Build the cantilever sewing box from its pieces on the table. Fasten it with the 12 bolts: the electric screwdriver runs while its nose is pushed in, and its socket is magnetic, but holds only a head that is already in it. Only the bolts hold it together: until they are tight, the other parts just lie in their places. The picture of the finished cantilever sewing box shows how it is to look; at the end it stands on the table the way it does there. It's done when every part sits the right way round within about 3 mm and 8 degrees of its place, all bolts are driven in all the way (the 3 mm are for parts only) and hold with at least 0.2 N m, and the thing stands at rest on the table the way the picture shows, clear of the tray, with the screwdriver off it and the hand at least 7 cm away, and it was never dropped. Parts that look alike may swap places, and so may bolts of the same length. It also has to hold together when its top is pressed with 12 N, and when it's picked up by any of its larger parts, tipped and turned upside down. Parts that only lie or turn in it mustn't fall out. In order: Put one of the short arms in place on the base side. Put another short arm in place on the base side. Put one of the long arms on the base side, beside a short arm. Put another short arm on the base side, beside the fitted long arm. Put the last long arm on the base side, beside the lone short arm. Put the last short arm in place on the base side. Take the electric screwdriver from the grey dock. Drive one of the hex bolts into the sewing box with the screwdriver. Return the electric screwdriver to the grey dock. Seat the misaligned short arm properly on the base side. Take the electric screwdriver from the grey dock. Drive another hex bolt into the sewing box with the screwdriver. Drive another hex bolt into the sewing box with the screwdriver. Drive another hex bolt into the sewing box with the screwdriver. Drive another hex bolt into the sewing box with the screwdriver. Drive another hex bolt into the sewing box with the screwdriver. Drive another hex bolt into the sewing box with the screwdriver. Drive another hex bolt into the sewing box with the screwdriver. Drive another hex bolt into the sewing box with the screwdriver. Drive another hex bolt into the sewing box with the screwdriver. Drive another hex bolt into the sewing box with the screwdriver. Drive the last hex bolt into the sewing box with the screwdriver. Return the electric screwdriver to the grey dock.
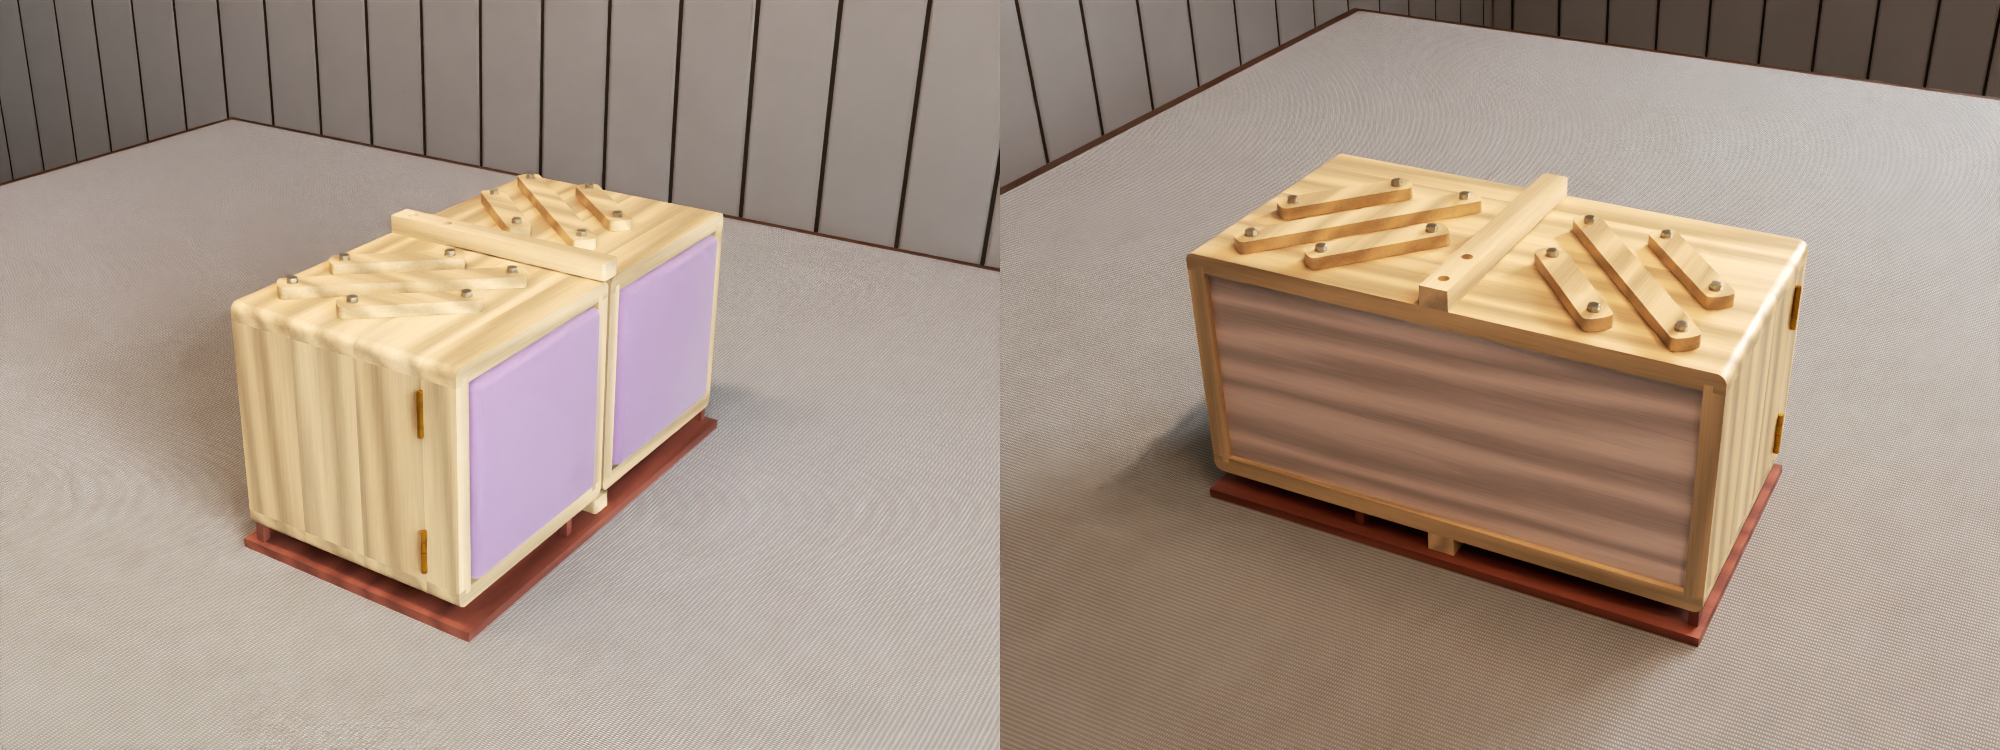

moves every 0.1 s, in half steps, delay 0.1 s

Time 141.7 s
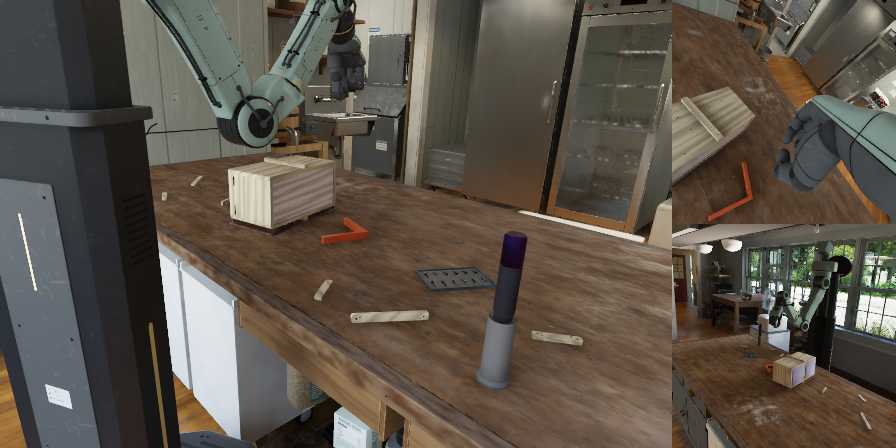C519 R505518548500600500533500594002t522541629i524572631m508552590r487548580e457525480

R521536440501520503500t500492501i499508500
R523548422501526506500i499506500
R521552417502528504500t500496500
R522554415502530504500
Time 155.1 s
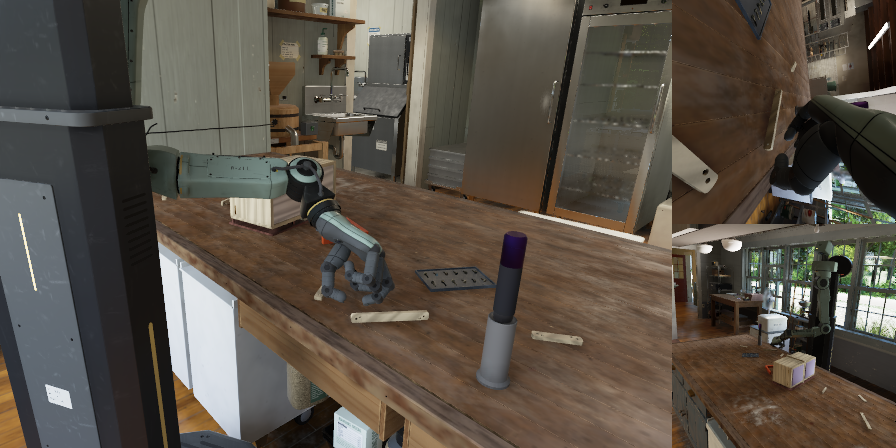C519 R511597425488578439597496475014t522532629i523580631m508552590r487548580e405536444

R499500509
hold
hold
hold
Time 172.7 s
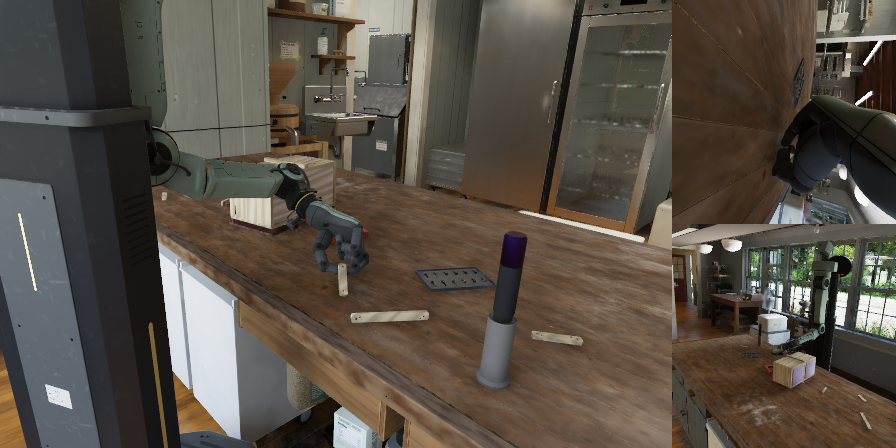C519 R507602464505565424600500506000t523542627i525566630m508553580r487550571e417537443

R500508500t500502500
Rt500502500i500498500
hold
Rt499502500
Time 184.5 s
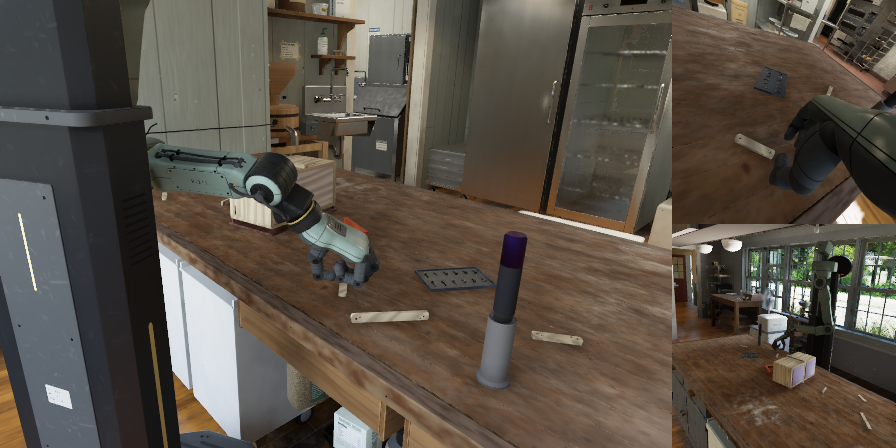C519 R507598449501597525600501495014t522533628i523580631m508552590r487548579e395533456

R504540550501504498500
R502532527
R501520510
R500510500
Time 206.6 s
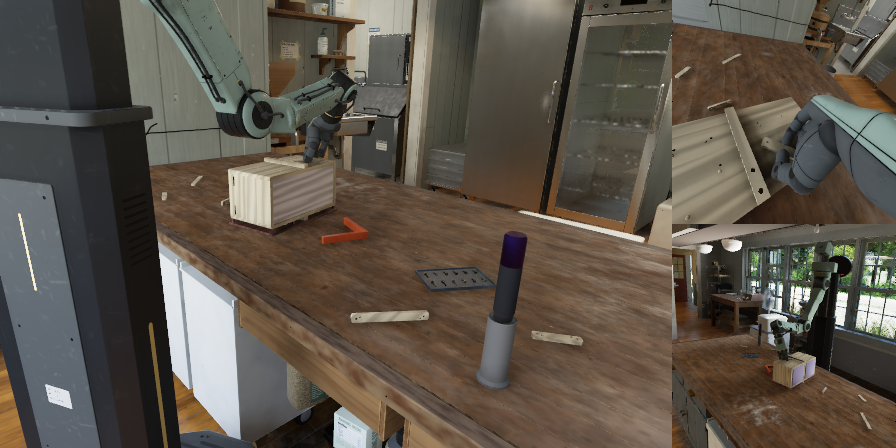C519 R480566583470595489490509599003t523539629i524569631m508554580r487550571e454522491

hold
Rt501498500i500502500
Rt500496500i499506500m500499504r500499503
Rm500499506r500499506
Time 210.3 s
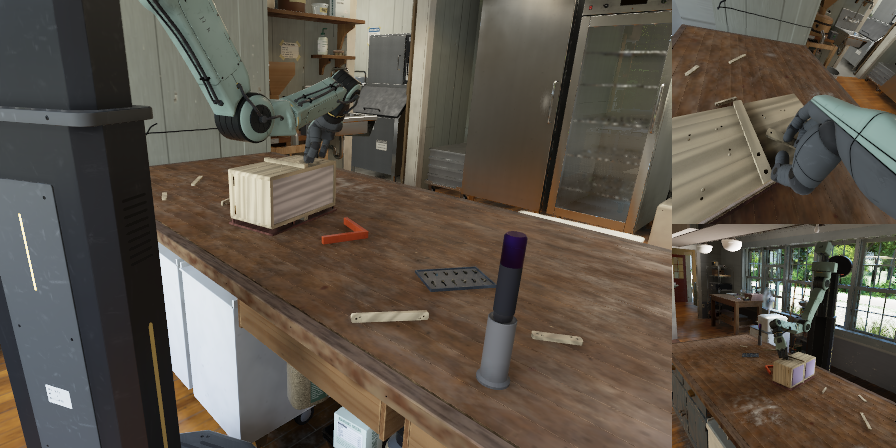C519 R481565578470595489488508599008t522537629i524576630m508552589r487548579e454524488

hold
R498502499
R499496497i499500501
R504486500501500498500
R512474507
R531468519507500497500
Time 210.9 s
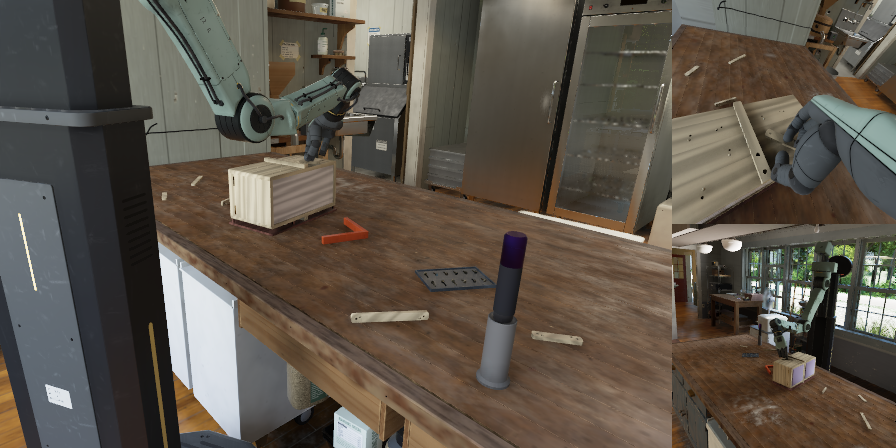C519 R481563578470595489488508599008t522537629i523576631m508552589r487548579e454524488

R552470530510500495500t500499500i500501500
R553478528510500495500
R542488519508500495500
R522494509505500496500
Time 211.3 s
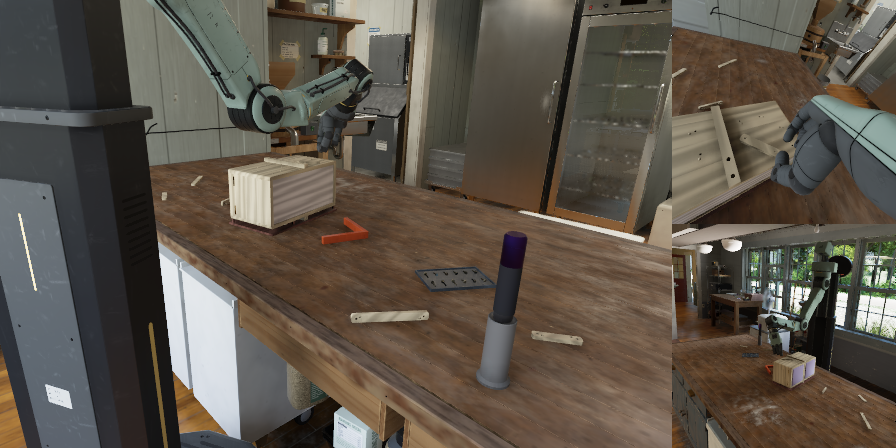C519 R491557584473596495488502599009t522536629i523577631m508552589r487548579e460520492

hold
hold
hold
hold
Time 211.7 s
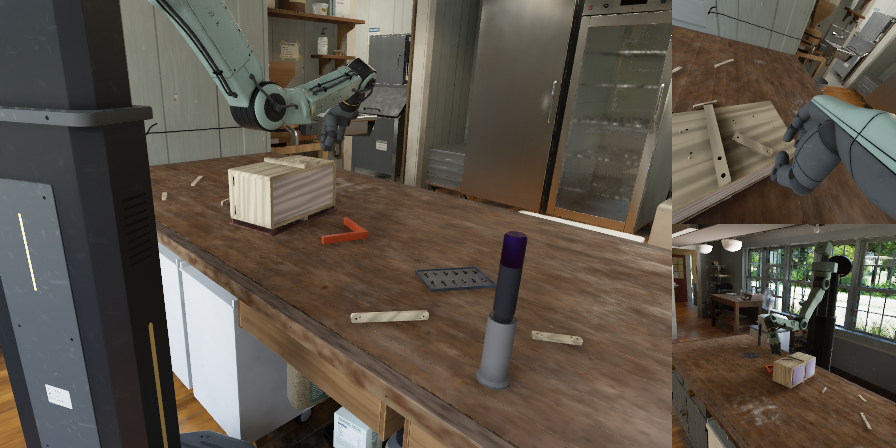C519 R493557585475597496488500599009t522536629i523577631m508552589r487548579e461518493

hold
hold
hold
hold
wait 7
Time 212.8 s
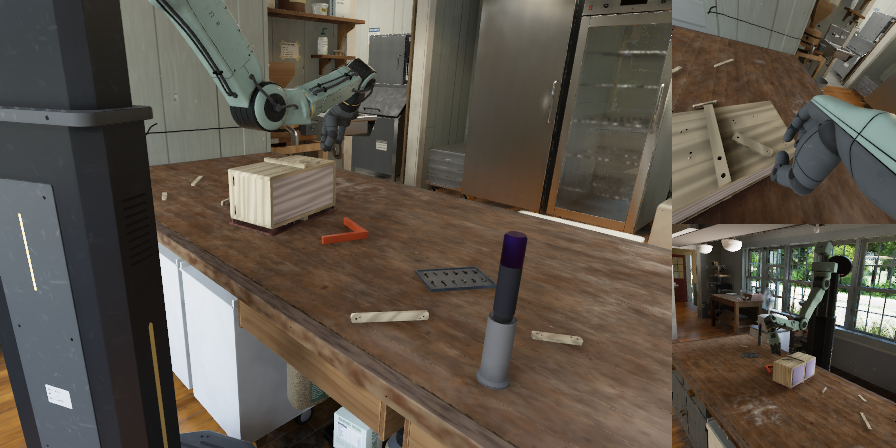C519 R493557585475597496488500599009t522536629i523577631m508552589r487548579e461519493

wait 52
R501500498500502500500
R505500492500506500500
R511500479500512500500
R520498461500522500500
R526496448500530500500
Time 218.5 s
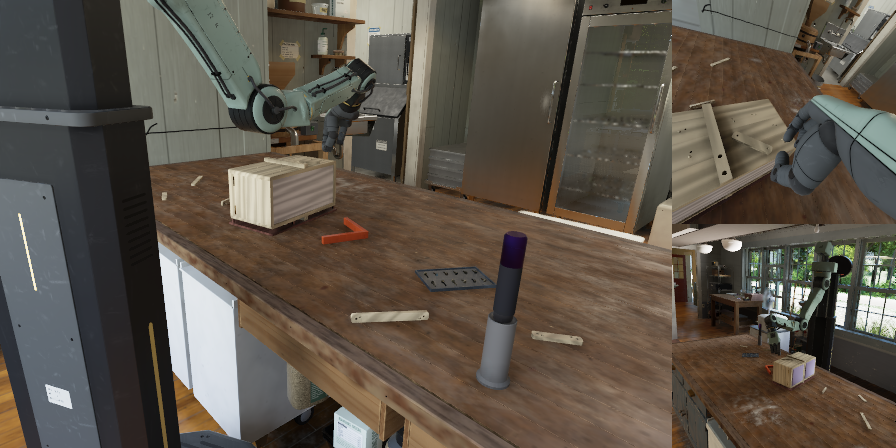C519 R495557582474597498493500600009t522536629i523577631m508552589r487548579e460520491

R529498443500534500500
R532498442500536500500
R533498440500536500500
R533500440499534502500t500499500
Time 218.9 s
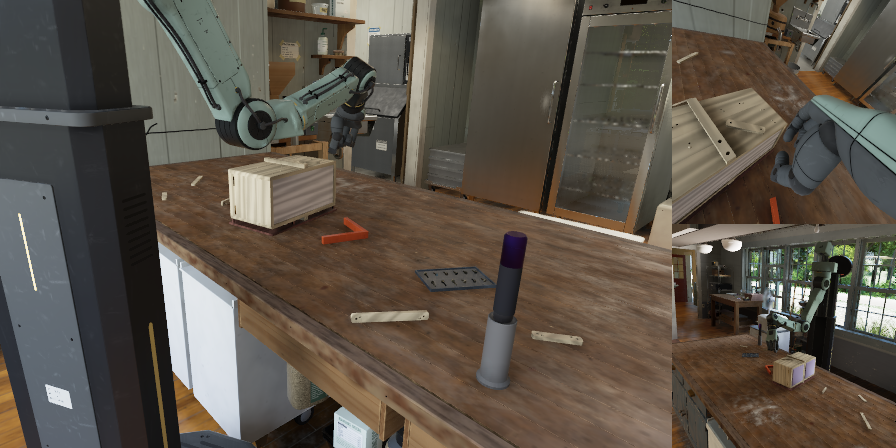C519 R501556570475597505518500598009t522536629i523577631m508552589r487548579e456527480

R534502438497534501500
R534500438498534499500
R530498441498534499500
R530496441498536499500
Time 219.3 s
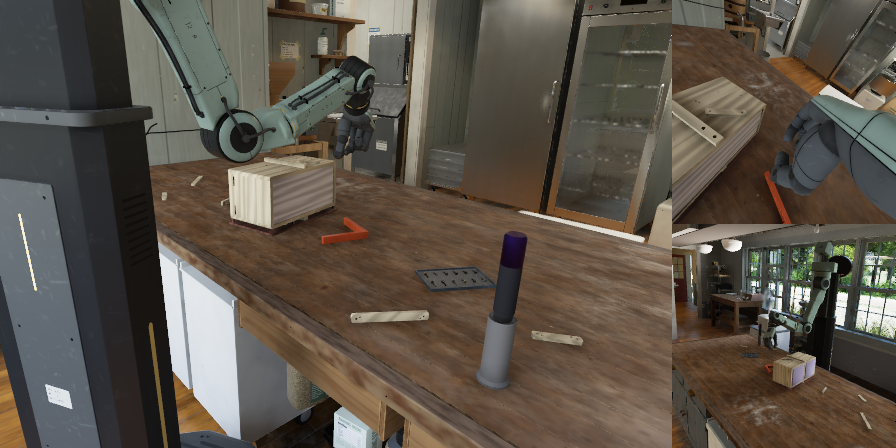C519 R509556557477597511544500590010t522535629i523577631m508552589r487548579e450532470

R532496442500536500500
R532498442500534500500i500501500
R530500441498534499500
R530500441498534499500
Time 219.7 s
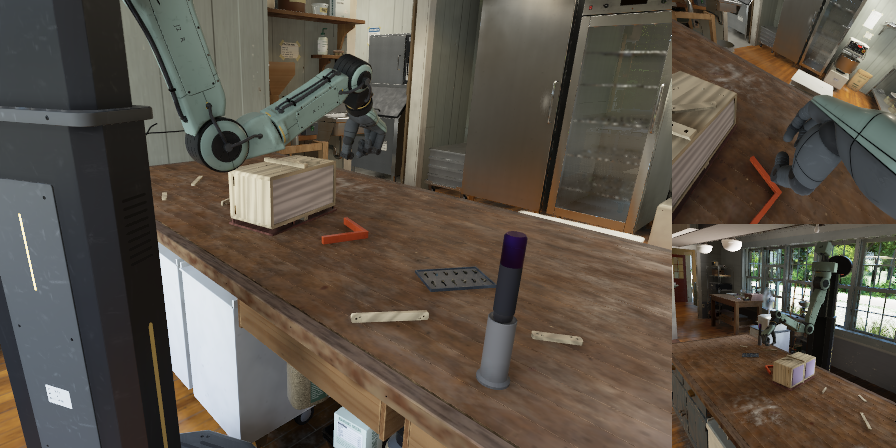C519 R516555544481597518567500574010t522535629i523577631m508552589r487548579e445534463

R530498441498536499500
R530498441497536501500
R530498441499534502500
R530498441500534500500
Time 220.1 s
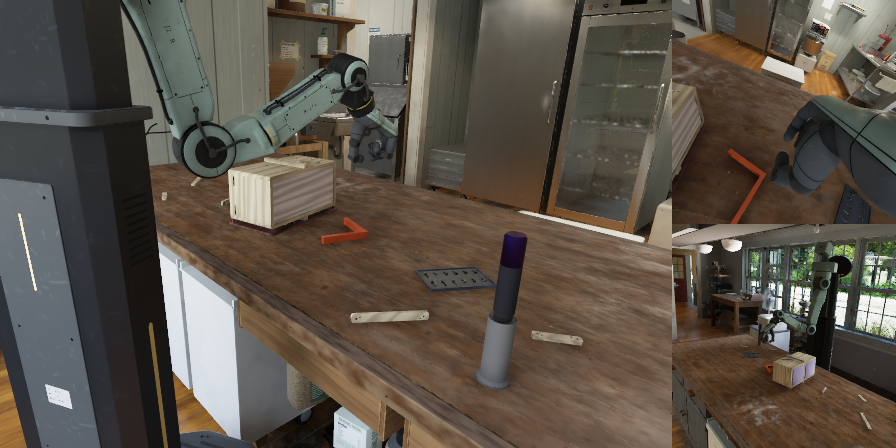C519 R523555530486597522585500553011t522535629i523578631m508552589r487548579e440536458

R530498444498536499500
R530498444498536499500
R533496443498534499500
R533498443498534499500t500499500
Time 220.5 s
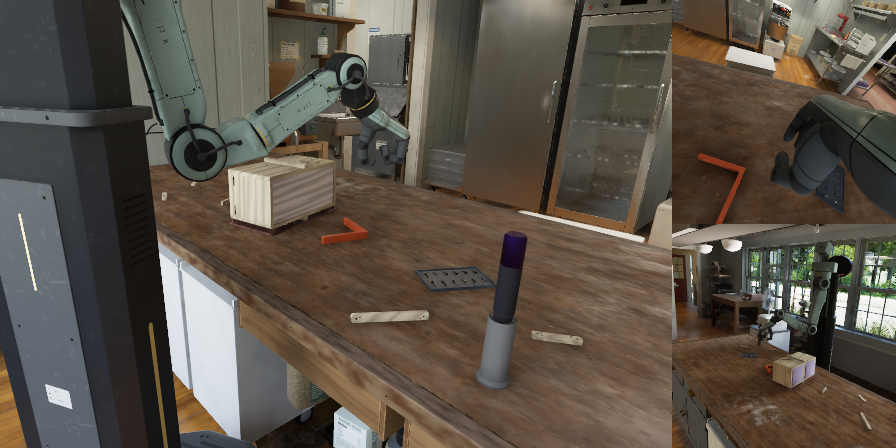C519 R530554517493597525596500528011t522535629i523578631m508552589r487548579e437537455

R532500442498536499500
R531498439498536499500
R530498441497536501500
R529498443499536502500
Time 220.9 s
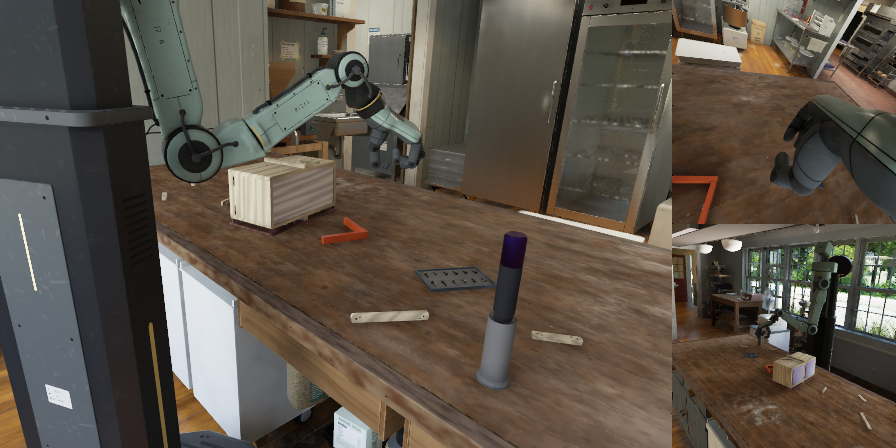C519 R537553504500597526600500501011t522535629i523578631m508552589r487548579e436537454

R529498443500534500500
R530498441498534499500i500501500
R530500441498536499500
R530500444498536499500
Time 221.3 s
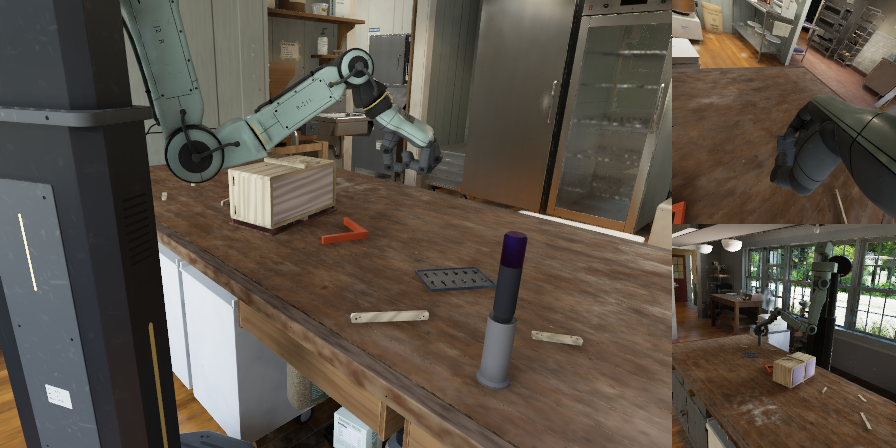C519 R544553491506597525597500474011t522535629i523578631m508552589r487548579e438537453

R531500446497536501500
R532500445497536501500
R532498442498536499500
R532498442500536500500t500499500
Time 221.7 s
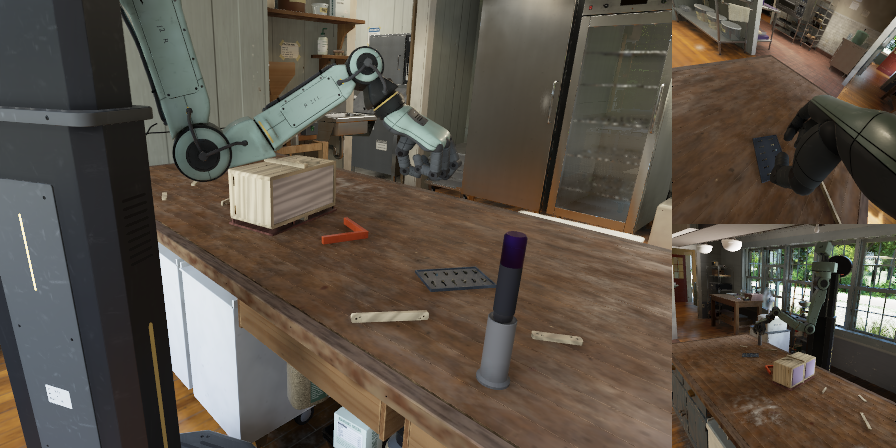C519 R551553478513597522586500449012t522535629i523579631m508552589r487548579e442536454

R532498442500534500500
R530498444498534499500
R530498444497536501500
R530496444497536501500
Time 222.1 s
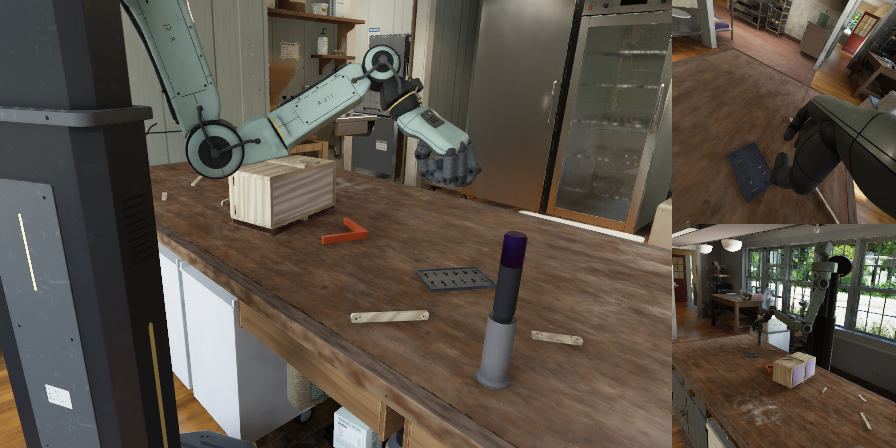C519 R558553464519597518569500428013t522534629i523579631m508552589r487548579e448535454

R532496445498536499500
R530498444498536499500i500501500
R529498443500536500500
R529498443499536502500
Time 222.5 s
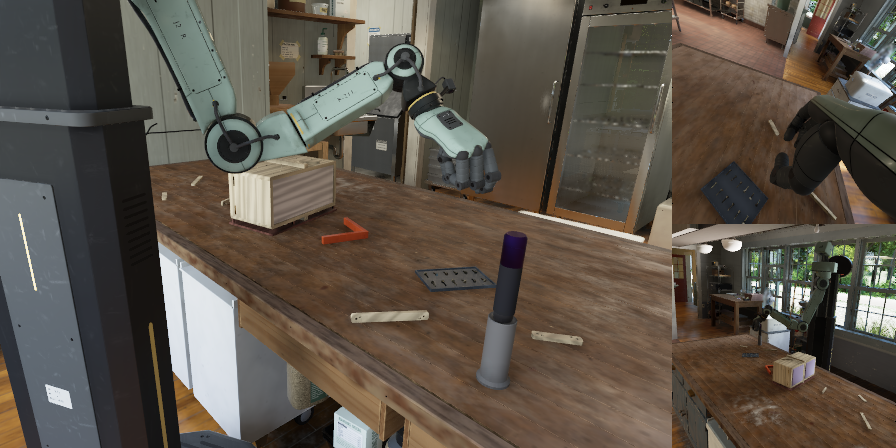C519 R565552451523597512546500411013t522534629i523579631m508552589r487548579e457532454

R533496443497534501500
R535496444498534499500
R533496443500536500500
R532496442500536500500t500499500
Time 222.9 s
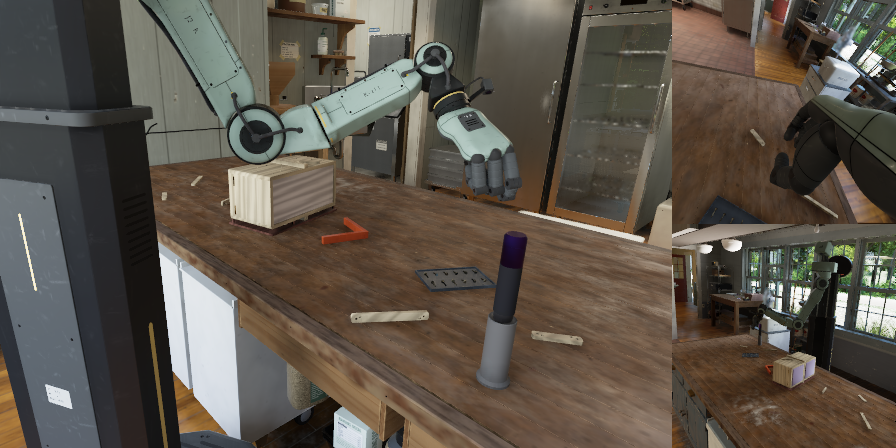C519 R573552438525597505521500402013t522534629i523580631m508552589r487548579e468527454

R533496443498536499500
R531498446497534501500
R532498449499534502500
R529496454500530500500
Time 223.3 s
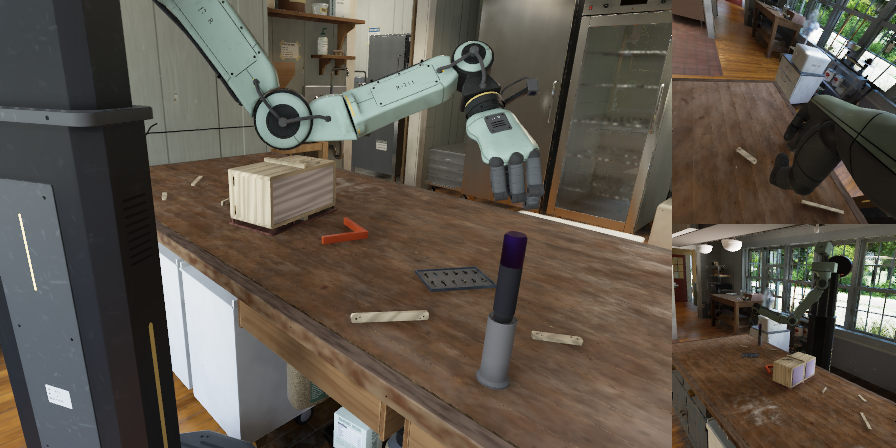C519 R580551425525597498494499400014t522533629i523580631m508552589r487548579e480520452

R519496465500520500500
R511498479498512499500
R504498490498506499500
hold
